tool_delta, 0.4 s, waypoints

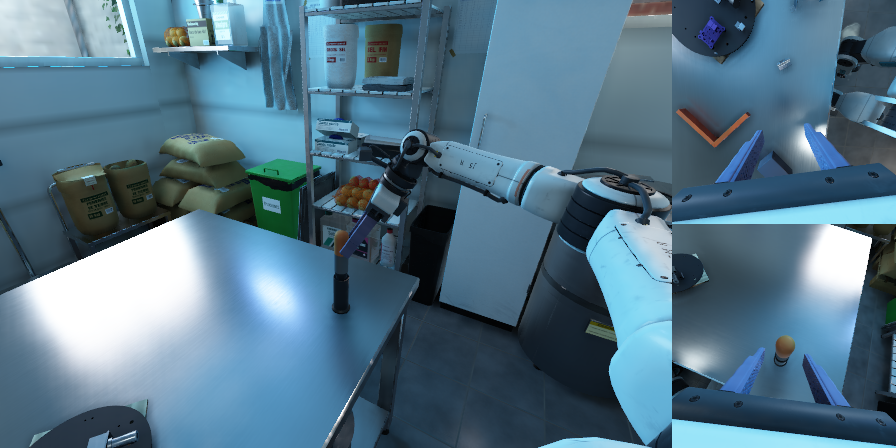R 35 368 619, -48 87 13, 27 1 96, 70. L -366 450 -58, 0 100 0, 95 0 -32, 74. Base. Head -42 27. Camera 1329, 0 46 89, 100 0 0

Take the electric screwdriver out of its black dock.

R500501569500500500500 L500500500 B500500500
